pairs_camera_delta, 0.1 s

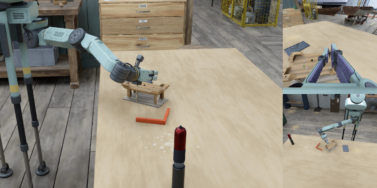R 56 -89 1689, 59 0 80, 78 23 -58, 6. Base. Camera 760, 0 -91 -41

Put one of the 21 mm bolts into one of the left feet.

position x=+4 y=+13 z=-19 rotation rx=+4.8 ry=+6.4 rz=+0.3 grip=-1 | base forward=+0 left=+0 turn_left=+0.0
